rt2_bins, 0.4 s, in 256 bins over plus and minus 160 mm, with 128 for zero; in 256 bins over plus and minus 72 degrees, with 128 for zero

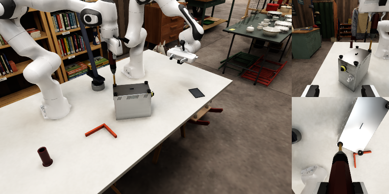R 319 -64 395, -1 0 -100, 98 -21 -1, 34. L 491 312 300, 8 -99 -6, -100 -8 -1, 60. Camera 1175 -676 847, -57 58 -58, 72 70 0

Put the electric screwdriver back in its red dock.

0 157 106 151 128 128 128 180 128 128 128 128 128 128 62
